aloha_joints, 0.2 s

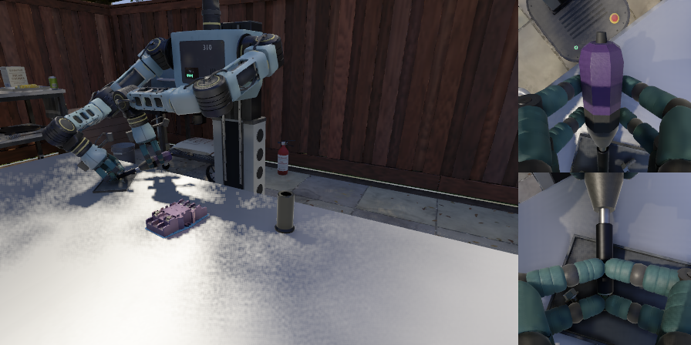R joints 41 30 -53 73 87 -101 -22, 399 -130 11, -54 39 -75, 58 82 0, 0, tips 19 -7 108, 19 8 108, -19 8 107, -19 -8 107. L joints 66 -1 -91 87 78 -98 -37, 311 -65 52, -21 16 -96, 59 81 0, 27, tips 19 19 130, 19 -24 131, -19 -23 131, -19 19 130. Torso joints 670. Base. Camera 998 734 375, -82 -47 -34, -50 87 1
[1.147, -0.013, -1.582, 1.518, 1.358, -1.706, -0.647, 0.24, 0.019, 0.019, 0.130, 0.019, -0.024, 0.131, -0.019, -0.023, 0.131, -0.019, 0.019, 0.130, 0.723, 0.518, -0.917, 1.274, 1.527, -1.771, -0.375, 0.00, 0.019, -0.007, 0.108, 0.019, 0.008, 0.108, -0.019, 0.008, 0.107, -0.019, -0.008, 0.107, 0.670, 0.000, 0.000, 0.000]

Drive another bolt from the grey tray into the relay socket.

[1.149, -0.013, -1.580, 1.519, 1.359, -1.708, -0.648, 0.11, 0.019, -0.005, 0.118, 0.018, 0.016, 0.109, -0.020, 0.017, 0.109, -0.020, -0.018, 0.107, 0.722, 0.515, -0.918, 1.265, 1.527, -1.771, -0.382, 0.12, 0.019, -0.015, 0.109, 0.019, 0.015, 0.109, -0.019, 0.014, 0.108, -0.019, -0.016, 0.109, 0.670, 0.000, 0.000, 0.000]
